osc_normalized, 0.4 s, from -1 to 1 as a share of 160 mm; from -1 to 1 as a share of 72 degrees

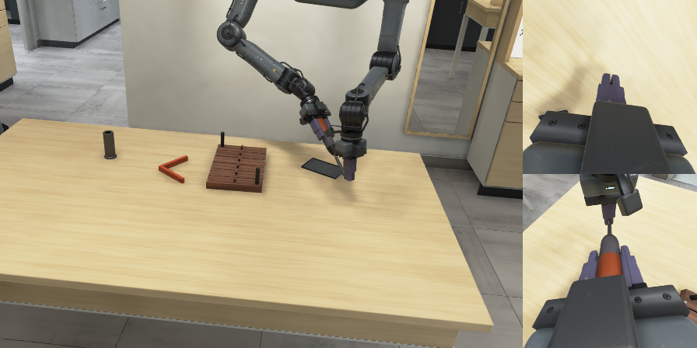R 409 143 198, 60 63 -50, 77 -62 15, 34. L 519 263 124, 9 12 -99, 82 -58 1, 2. Base. Camera 1960 491 893, -82 -30 -48, -38 93 6

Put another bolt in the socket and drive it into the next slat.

[0.099, -0.078, 0.005, -0.219, -0.256, 0.309, 1.00, 0.002, 0.000, -0.001, -0.002, 0.002, 0.001, 1.00, 0.000, 0.000, 0.000]
